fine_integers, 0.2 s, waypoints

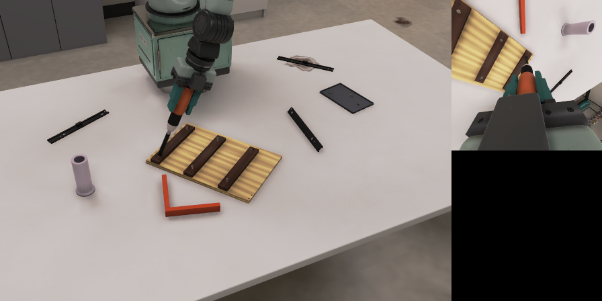R 373 -152 167, -6 -38 -92, -9 -92 38, 35. Camera 1383 -508 884, -70 34 -63, 42 91 2
37323,-15204,16717,27494,-1424,-556,3494

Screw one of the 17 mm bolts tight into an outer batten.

37344,-14541,16854,27272,-1405,-582,0
